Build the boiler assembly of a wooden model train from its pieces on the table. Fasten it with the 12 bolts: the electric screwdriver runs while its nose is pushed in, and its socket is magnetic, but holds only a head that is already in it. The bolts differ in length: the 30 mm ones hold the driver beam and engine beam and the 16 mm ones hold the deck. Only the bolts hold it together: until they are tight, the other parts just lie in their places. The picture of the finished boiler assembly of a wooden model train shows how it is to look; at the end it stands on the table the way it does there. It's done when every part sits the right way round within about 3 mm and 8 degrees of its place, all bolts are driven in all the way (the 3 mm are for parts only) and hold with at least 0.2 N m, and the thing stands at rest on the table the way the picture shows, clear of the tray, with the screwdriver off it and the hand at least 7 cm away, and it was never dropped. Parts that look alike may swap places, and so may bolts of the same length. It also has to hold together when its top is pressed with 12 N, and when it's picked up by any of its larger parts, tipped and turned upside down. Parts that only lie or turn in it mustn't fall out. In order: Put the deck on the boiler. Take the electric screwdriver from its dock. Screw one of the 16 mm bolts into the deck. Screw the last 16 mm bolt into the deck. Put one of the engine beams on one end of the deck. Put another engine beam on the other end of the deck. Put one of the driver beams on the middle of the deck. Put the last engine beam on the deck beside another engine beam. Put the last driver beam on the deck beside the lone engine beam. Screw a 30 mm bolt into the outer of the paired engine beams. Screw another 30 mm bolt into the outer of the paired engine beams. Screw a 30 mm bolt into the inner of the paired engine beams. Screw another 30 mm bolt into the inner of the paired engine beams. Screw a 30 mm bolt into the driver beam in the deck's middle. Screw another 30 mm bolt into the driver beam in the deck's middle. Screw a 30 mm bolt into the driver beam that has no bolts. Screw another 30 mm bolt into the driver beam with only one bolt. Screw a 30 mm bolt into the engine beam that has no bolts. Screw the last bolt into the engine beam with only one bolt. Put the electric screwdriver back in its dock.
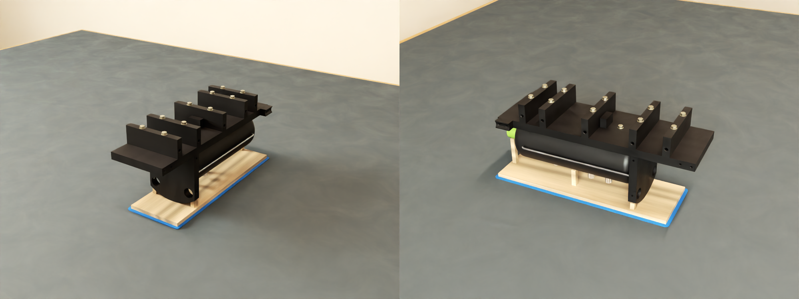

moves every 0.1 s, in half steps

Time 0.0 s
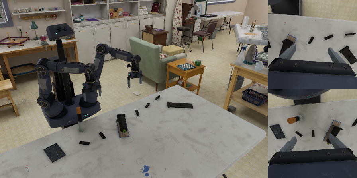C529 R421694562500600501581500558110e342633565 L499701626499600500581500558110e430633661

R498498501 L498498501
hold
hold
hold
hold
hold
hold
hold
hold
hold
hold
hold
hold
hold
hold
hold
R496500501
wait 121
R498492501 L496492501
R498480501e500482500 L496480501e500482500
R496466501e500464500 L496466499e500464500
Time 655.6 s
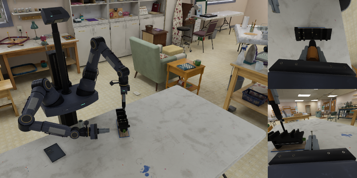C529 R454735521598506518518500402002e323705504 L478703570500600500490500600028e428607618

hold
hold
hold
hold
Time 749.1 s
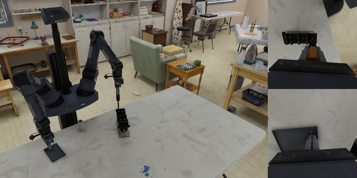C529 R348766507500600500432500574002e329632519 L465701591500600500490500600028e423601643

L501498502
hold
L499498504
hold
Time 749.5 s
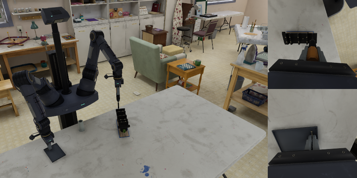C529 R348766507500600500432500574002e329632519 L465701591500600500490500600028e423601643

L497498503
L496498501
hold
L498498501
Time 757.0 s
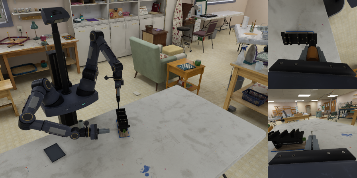C529 R454736521598506519519501402002e325701504 L465703591500600500490500600028e423601640

L498504501
hold
hold
L499504502
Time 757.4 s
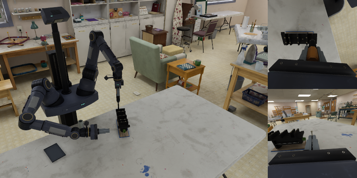C529 R454736521598506519519501402002e325701504 L465703591500600501490499600028e423601640

hold
hold
hold
hold
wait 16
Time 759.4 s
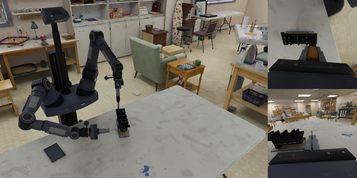C529 R454736521598506519519501402002e325701504 L465703591500600501490499600028e423601640

L498498501
L498490499500504500500
L496482487500510500500
L493474469498520501500
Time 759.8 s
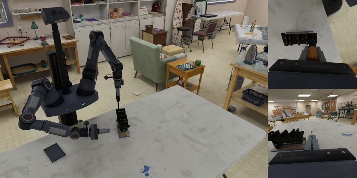C529 R454736521598506519519501402002e325701504 L465701589500600502495498600028e422601640

L487466439496534501500
L485472425498546501500
L484476413500552500500
L482478407500556500500
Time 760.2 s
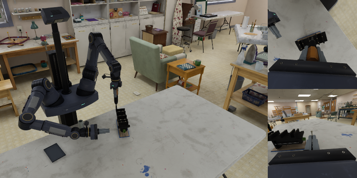C529 R454736521598506519519501402002e325701504 L462696571499600501531499595028e422602631

L480480406500558500500
L479480404498560499500
L480480406498558499500
L481480404500558500500
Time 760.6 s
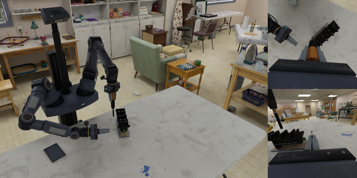C529 R454736521598506519519501402002e325701504 L458692550500600501570500572028e423606617

L481484404500558500500
L481486405498558501500
L483486411498556501500
L486486421498550501500
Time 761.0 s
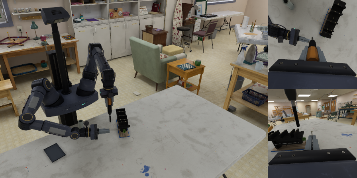C529 R454736521598506519519501402002e325701504 L455689529499600501593500536028e425614602

L489492439498538499500
L492500457498528499500
L496506478500516500500
L498508494
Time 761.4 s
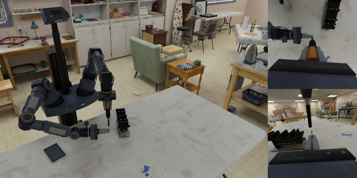C529 R454736521598506519519501402002e325701504 L453690520499600501598500519028e426620594

L500504500
L499502502
hold
hold
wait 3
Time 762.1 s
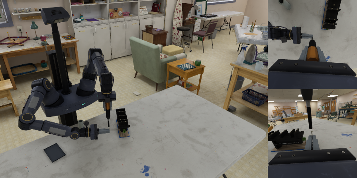C529 R454736521598506519519501402002e325701504 L453691520499600501598500519028e426620593

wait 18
L500500500
hold
L501502502
L501502502
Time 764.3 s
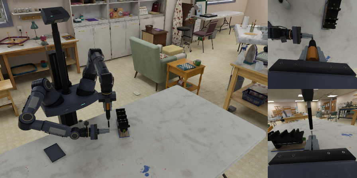C529 R454736521598506519519501402002e325701504 L453692520499600501598500519028e426621593

L501502502
L499502502
L499502504
L499500504
